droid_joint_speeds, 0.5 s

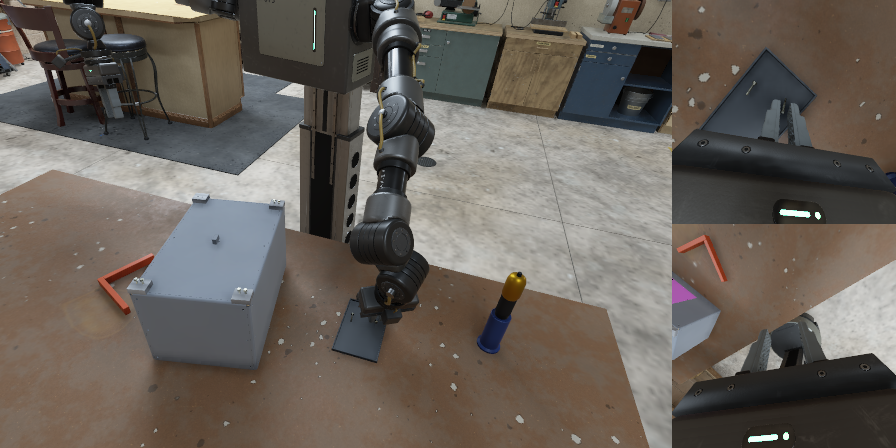R joints 108 59 -110 119 -68 7 -17, 469 -332 284, 11 21 -97, -19 -96 -23, 39. L joints 70 30 -128 25 -66 48 -46, 504 484 26, -27 -25 -93, -67 74 0, 12. Torso joints 807. Base. Camera 1058 660 678, -72 -38 -58, -50 87 5

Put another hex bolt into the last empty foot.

[0.00, 0.00, 0.00, 0.00, 0.00, 0.00, 0.00, 0.64, -0.03, -0.04, -0.10, -0.05, 0.10, 0.09, 0.07, 0.89, 0.000, 0.000, 0.000, 0.000]
